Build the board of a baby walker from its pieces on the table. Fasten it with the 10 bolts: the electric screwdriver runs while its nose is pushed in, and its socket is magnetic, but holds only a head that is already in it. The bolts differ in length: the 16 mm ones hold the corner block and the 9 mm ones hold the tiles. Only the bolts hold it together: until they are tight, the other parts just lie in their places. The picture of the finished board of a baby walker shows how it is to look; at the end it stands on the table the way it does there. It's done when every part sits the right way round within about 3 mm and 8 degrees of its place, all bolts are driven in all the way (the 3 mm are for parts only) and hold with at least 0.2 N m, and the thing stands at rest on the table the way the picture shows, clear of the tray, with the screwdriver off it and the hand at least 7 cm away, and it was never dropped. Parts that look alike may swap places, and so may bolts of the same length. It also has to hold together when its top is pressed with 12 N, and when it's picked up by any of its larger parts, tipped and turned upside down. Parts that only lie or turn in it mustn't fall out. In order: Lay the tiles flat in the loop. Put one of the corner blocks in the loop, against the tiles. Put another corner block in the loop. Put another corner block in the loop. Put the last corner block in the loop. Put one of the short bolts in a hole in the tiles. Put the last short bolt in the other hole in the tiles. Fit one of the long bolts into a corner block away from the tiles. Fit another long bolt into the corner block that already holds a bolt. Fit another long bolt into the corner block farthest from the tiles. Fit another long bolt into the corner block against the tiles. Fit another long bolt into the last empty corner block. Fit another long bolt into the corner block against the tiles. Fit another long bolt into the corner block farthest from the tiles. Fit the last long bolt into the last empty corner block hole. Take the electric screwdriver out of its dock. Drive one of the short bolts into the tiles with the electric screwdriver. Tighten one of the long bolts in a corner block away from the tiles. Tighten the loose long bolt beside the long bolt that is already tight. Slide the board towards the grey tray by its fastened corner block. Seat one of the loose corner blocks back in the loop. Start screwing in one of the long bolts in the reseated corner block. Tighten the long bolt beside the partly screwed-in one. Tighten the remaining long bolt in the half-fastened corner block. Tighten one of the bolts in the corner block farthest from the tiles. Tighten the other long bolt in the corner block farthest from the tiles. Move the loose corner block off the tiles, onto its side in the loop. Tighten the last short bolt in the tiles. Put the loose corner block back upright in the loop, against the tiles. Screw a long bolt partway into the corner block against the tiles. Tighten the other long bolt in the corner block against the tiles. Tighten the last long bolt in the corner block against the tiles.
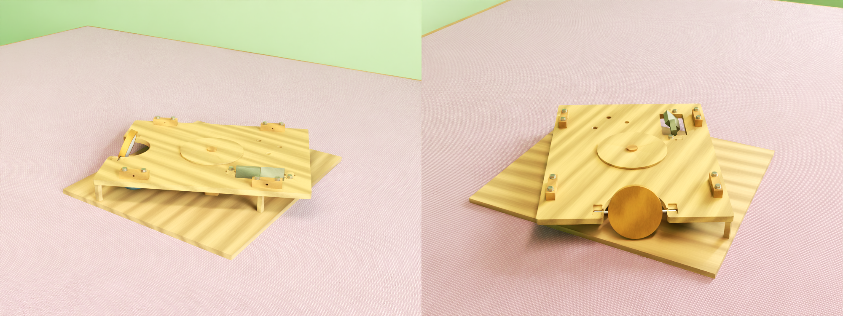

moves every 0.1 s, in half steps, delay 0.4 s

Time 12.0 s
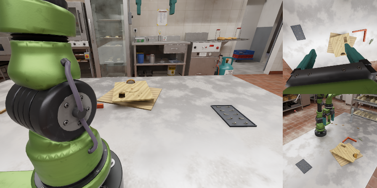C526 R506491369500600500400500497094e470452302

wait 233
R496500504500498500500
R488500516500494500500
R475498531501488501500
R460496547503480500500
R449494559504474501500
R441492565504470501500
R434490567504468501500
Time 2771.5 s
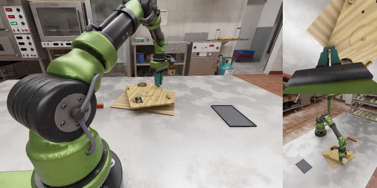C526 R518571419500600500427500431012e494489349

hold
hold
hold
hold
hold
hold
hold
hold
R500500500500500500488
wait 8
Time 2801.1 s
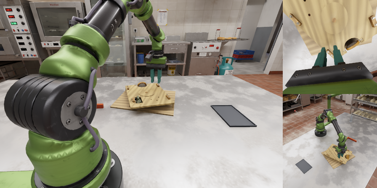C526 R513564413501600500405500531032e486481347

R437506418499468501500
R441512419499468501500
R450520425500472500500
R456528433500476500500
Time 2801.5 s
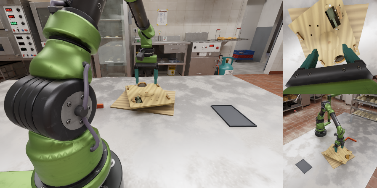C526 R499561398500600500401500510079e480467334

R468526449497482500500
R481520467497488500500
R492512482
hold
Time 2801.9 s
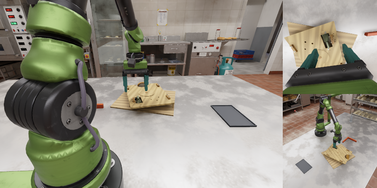C526 R487564381500600501401500488079e475458322

hold
hold
hold
hold
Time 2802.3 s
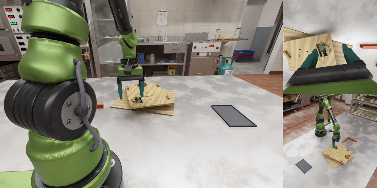C526 R483568375500600500402500481079e473457319

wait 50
R500496500
R503490500501504499491
R510484501505516494500
R516482501508526488500
R523484502511538485500
R530486503515548481500
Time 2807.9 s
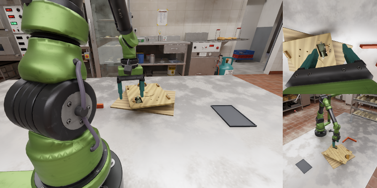C526 R484567375500600500402500481079e473457319

R533488503516552479500
R534490501519554479500
R534494498522556479500
R532496497523556478500
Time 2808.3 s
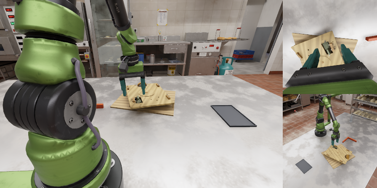C526 R488564375509599505401509504070e471455315

R534498498524554479500
R537500498526552480500
R537504495527552482500
R535506494529552480500
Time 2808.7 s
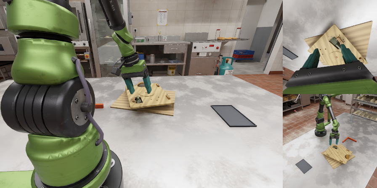C526 R495562375528595512413520544070e467454313

R535510494532552480500
R536516493532548480500
R534524493530542482500
R528526493528536485500
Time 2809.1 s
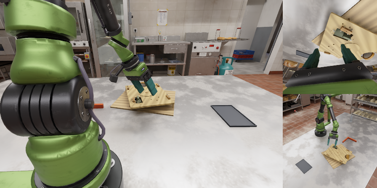C526 R502562374547587515439520577070e463454314

R518520495521526489500
R513514495512516492500e493514523
R507506498506508497500
R503502500
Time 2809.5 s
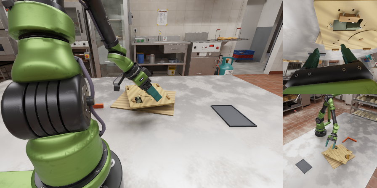C526 R510566373563576515470507595070e457458322

hold
hold
hold
hold
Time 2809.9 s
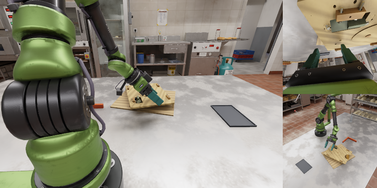C526 R512569372568572514480500598070e455461328

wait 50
R500500500500500500474
R494496500502500504500
R487492502502500510500
R475486507500502521500
R460482512500502533500
R447482514499502543500
R443486513497502548500
R438494511494502551500
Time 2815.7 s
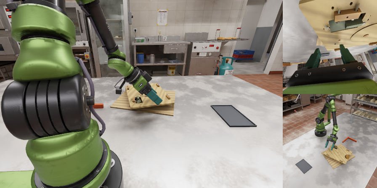C526 R511568372565574514480499598056e456460326

R435500509491504551500
R438508509489504547500
R445512507486504542500
R459514503487502532500
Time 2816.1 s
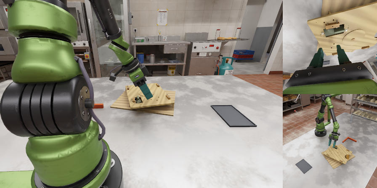C526 R501564375542590512483495598044e463455317

R472514501491502522500
R484510499
R494504500499500504500
hold
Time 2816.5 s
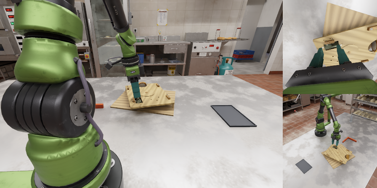C526 R488565377510599504487497599044e469456318

hold
hold
hold
hold
